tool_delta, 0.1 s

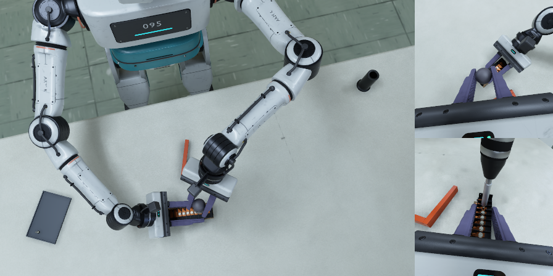R -20 1249 124, 82 56 10, 12 1 -99, 38. L -18 1085 121, -20 90 -39, -90 0 44, 35. Base. Camera 1278, 1 96 28, 100 -1 0

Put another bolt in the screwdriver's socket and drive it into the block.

R500500500500500500490 L498501501500500500490 B500500500
